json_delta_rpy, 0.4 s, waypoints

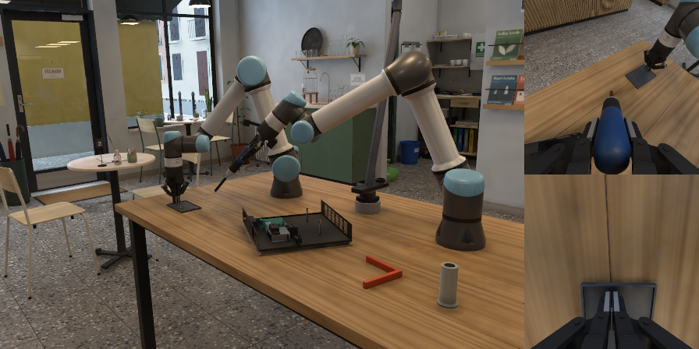R 514 -640 28, 1 0 -100, -100 5 -1, 2. L 410 -250 258, 45 -52 -72, -64 -75 14, 32. Camera 1423 1109 567, -61 -76 -22, -78 63 -3

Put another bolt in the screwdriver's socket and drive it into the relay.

{"right": {"position": {"x": 0.3, "y": 2.5, "z": 6.2}, "rotation": {"roll": 0.2, "pitch": 0.1, "yaw": 0.3}, "grip": 0.00}, "left": {"position": {"x": -0.3, "y": 0.2, "z": 0.8}, "rotation": {"roll": -0.2, "pitch": -0.1, "yaw": 0.0}, "grip": 0.00}}
